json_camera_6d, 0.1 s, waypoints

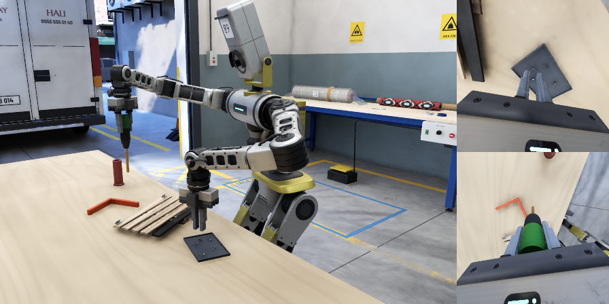R -396 -89 1453, 1 97 24, 50 -21 84, 37. L -88 223 1150, 0 97 24, 89 11 -44, 13. Base. Camera 1306, -1 -97 -24
{"right": {"position": [-0.396, -0.089, 1.453], "rotation": [-0.863, -0.116, 0.491, 0.504, -0.210, 0.837], "gripper": 0.037}, "left": {"position": [-0.088, 0.223, 1.150], "rotation": [0.454, -0.216, 0.865, 0.891, 0.107, -0.441], "gripper": 0.013}, "base": [0.000, 0.000, 0.000]}

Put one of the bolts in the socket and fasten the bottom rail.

{"right": {"position": [-0.363, -0.070, 1.391], "rotation": [-0.966, -0.053, 0.253, 0.258, -0.233, 0.938], "gripper": 0.000}, "left": {"position": [-0.057, 0.245, 1.107], "rotation": [0.417, -0.219, 0.882, 0.909, 0.093, -0.407], "gripper": 0.010}, "base": [0.000, 0.000, -0.001]}
